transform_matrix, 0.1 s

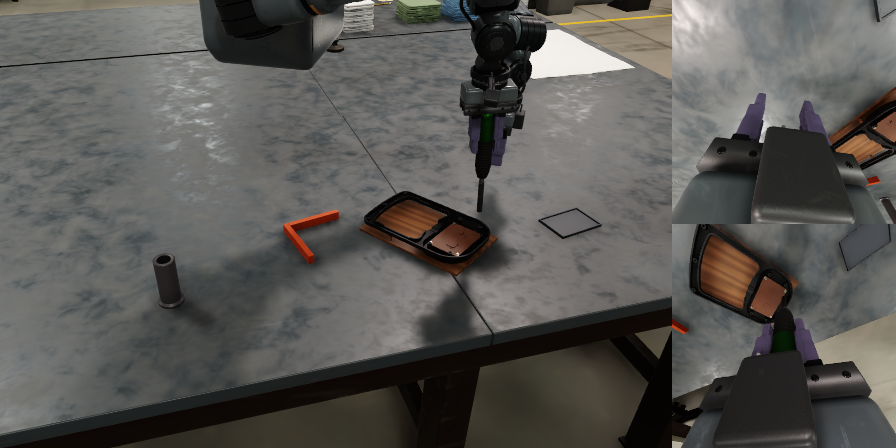R 393 19 235, 7 2 -100, 96 26 7, 31. L 432 270 91, 1 0 -100, -9 -100 0, 50. Base. Camera 369 -1069 758, -20 80 -56, 97 24 0
right matrix: -0.264 0.962 0.068 0.393 0.965 0.263 0.020 0.019 0.002 0.071 -0.998 0.235; gripper: 0.031
left matrix: 0.996 -0.089 0.009 0.432 -0.089 -0.996 0.000 0.270 0.009 -0.001 -1.000 0.091; gripper: 0.050
base: 0.000 0.000 0.000

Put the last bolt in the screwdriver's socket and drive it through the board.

right matrix: -0.157 0.988 0.007 0.397 0.988 0.157 0.001 0.025 0.000 0.007 -1.000 0.242; gripper: 0.000
left matrix: 0.996 -0.089 0.008 0.432 -0.089 -0.996 0.000 0.270 0.008 -0.001 -1.000 0.091
